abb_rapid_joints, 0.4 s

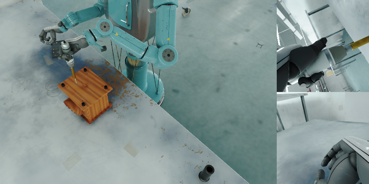R joints -2 0 -9 111 -38 -56 103, 500 -248 105, 72 22 -66, 33 -94 4, 3, tips 18 34 107, 18 60 108, 7 43 74. L joints 47 42 -40 122 9 -62 -24, 591 217 365, 83 44 -34, -49 87 -8, 0, tips 65 -96 79, 21 -31 75, 5 -31 63. Torso joints 346. Base. Camera 798 879 1042, -40 -43 -80, -74 67 1
T_ROB_R: MoveAbsJ [-1.9,0.4,-8.8,110.9,-38.1,-56.0,103.5], vmax, fine, tool0;
T_ROB_R: g_MoveTo 2.7;
T_ROB_R: Set_thumb [18.0,33.9,106.8];
T_ROB_R: Set_index [18.2,60.0,108.0];
T_ROB_R: Set_middle [6.5,43.3,73.7];
T_ROB_L: MoveAbsJ [47.0,41.9,-40.0,122.3,9.1,-62.0,-24.5], vmax, fine, tool0;
T_ROB_L: g_MoveTo 0.0;
T_ROB_L: Set_thumb [65.4,-95.7,78.9];
T_ROB_L: Set_index [21.1,-30.9,75.4];
T_ROB_L: Set_middle [5.2,-30.7,63.3];
Set_torso [345.7];
Set_base [0.0,0.0,0.0];

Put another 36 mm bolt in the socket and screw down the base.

T_ROB_R: MoveAbsJ [3.9,5.2,-14.0,110.6,-35.3,-79.0,98.5], vmax, fine, tool0;
T_ROB_R: g_MoveTo 2.5;
T_ROB_R: Set_thumb [18.0,34.5,106.8];
T_ROB_R: Set_index [18.2,59.3,107.9];
T_ROB_R: Set_middle [6.5,43.5,73.0];
T_ROB_L: MoveAbsJ [46.9,47.8,-37.5,117.9,15.8,-54.4,-26.4], vmax, fine, tool0;
T_ROB_L: Set_thumb [64.5,-95.8,79.3];
T_ROB_L: Set_index [21.6,-31.6,68.7];
T_ROB_L: Set_middle [5.2,-34.8,56.7];
Set_base [0.0,0.2,0.0];
